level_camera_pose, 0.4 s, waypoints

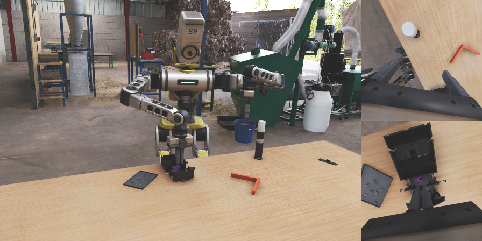R 10 568 1285, 0 100 1, 93 0 37, 5. L 348 381 1485, 0 100 1, -23 1 -97, 110. Base. Camera 643, 1 28 96, 100 -3 0
R503642571500600501593500537005 L587595621500600501477501403110 B500500500

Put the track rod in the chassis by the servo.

R502647572500600500593500537000
